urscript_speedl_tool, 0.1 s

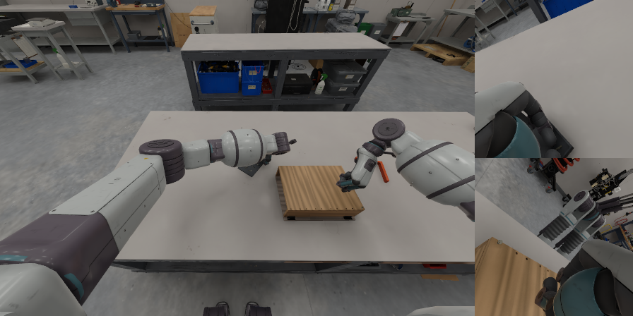R 412 576 340, -38 91 16, -41 -1 -91, 0, tips 47 77 128, 30 53 81, 7 50 80. L 138 702 564, 4 100 -7, 55 -8 -83, 0, tips 24 -44 133, 27 -73 136, 9 -54 93. Base. Head 0 50. Camera 708, 0 77 64, 100 0 0

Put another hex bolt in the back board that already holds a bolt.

speedl(in_tool([0.000, 0.000, 0.000, 0.00, 0.00, 0.00]), a=5) # right
rq_move(255) # right
set_thumb([0.000, 0.000, 0.000]) # right
set_index([0.000, 0.000, 0.000]) # right
set_middle([0.000, 0.000, 0.000]) # right
speedl(in_tool([-0.001, -0.002, 0.015, 0.00, 0.00, 0.00]), a=5) # left
rq_move(254) # left
set_thumb([0.000, 0.000, 0.000]) # left
set_index([0.000, 0.000, 0.000]) # left
set_middle([0.000, 0.000, 0.000]) # left
set_base([0.000, 0.000, 0.00])
set_head([0.00, 0.00])
